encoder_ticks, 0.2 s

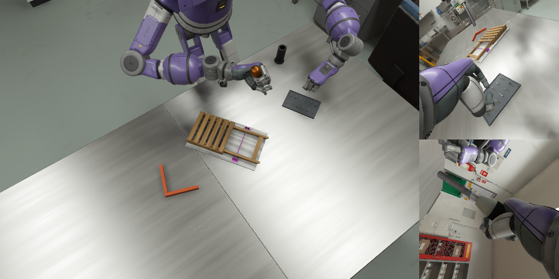R joints 30 53 -34 131 -52 -18 20, 499 -122 293, 100 -4 -2, 5 95 31, 0, tips 35 61 104, 20 36 70, 5 35 69, -9 32 64. L joints 64 43 -49 85 92 -71 -62, 482 155 83, -4 -5 -100, -8 100 -5, 4, tips 17 -33 106, 18 -61 108, 7 -43 71, -10 -40 65. Torso joints 454. Base. Camera 899 -590 1100, -39 22 -89, 55 84 -3
2387,2648,1660,3539,1461,1840,2279,0,35,61,104,20,36,70,5,35,69,-9,32,64,2781,2533,1496,3010,3094,1238,1342,4,17,-33,106,18,-61,108,7,-43,71,-10,-40,65,454,0,0,2048

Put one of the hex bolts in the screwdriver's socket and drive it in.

2293,2561,1905,3483,1383,2099,2403,0,34,64,102,21,47,58,5,46,58,-9,43,51,2821,2459,1469,2889,3117,1155,1172,5,17,-33,106,18,-61,108,6,-43,73,-10,-40,66,454,0,0,2048
